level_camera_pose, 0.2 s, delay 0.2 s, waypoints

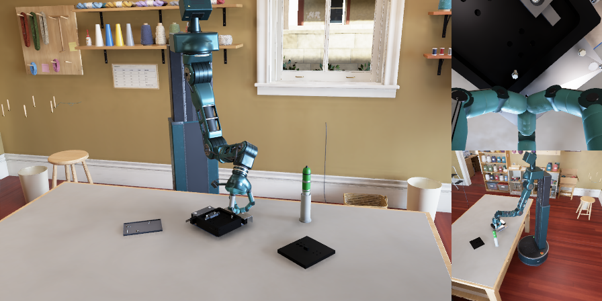R 31 735 1499, -1 100 1, 53 0 85, 1, tips 0 -8 136, 7 4 136, -8 5 136. Base. Camera 1548, -1 30 95, 100 3 0
R508684625499600501553500585001t500500500i500500500m500500500 B500500500

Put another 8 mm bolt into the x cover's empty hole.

R508684625500600501554499584000t500502499i499499500m501499499
